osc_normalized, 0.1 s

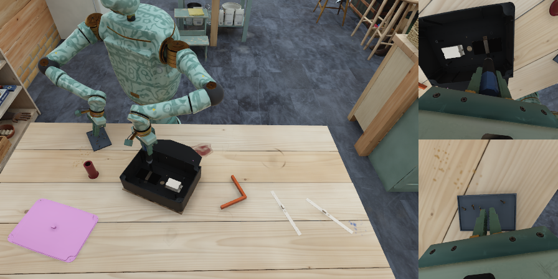R 407 -79 42, 31 -11 -94, -33 -94 0, 7. L 441 310 186, 0 0 -100, -26 -97 0, 27. Base. Camera 946 849 1083, -59 -28 -76, -48 88 4

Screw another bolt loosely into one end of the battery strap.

[0.000, 0.000, 0.000, 0.000, 0.000, 0.000, 0.84, 0.000, 0.000, 0.000, 0.000, 0.000, 0.000, 0.99, 0.000, 0.000, 0.000]
